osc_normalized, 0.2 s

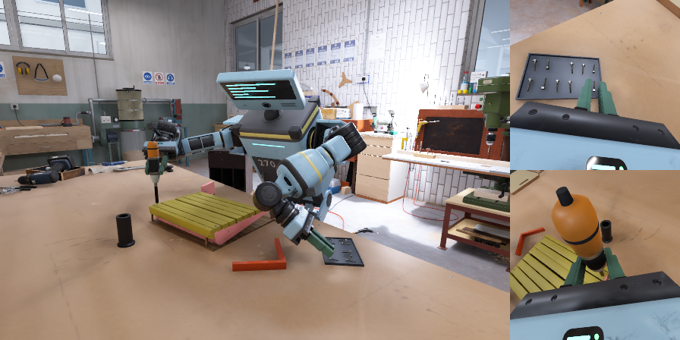R 688 -115 942, 65 50 -57, 61 -79 1, 35. L 583 461 791, -25 76 -60, 95 32 0, 13. Base. Camera 1240 719 1153, -78 -59 -22, -60 80 0

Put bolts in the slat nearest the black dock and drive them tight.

[0.002, 0.001, -0.002, 0.000, 0.000, 0.000, 1.00, 0.000, 0.000, 0.000, 0.000, 0.000, 0.000, 0.76, 0.000, 0.000, 0.000]
